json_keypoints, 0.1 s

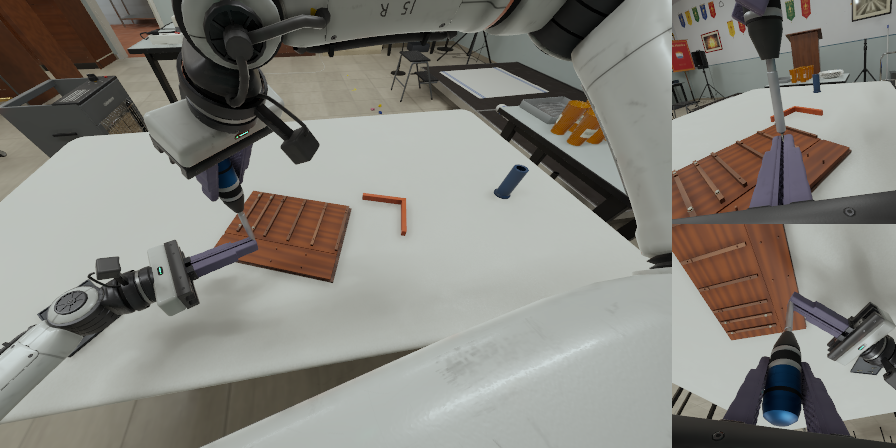R 468 48 256, 44 30 -85, -57 82 0, 37. L 456 51 102, 26 -96 -14, -96 -26 1, 2. Base. Head -20 50. Camera 142 -26 492, 60 -22 -77, -34 -94 0
{"right": {"points": [416.0, 11.7, 358.0, 484.6, 24.7, 256.3, 451.8, 71.7, 256.3]}, "left": {"points": [424.7, 166.0, 118.7, 445.6, 48.4, 102.5, 466.5, 54.2, 102.3]}, "base": [0.0, 0.0, 0.000], "head": [-0.348, 0.874]}

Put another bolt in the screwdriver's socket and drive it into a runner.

{"right": {"points": [420.7, 6.0, 358.0, 483.1, 33.2, 256.3, 450.2, 67.4, 256.3]}, "left": {"points": [424.7, 166.0, 119.1, 446.3, 48.6, 103.5, 465.7, 53.9, 103.4]}, "base": [0.0, 0.1, 0.000]}
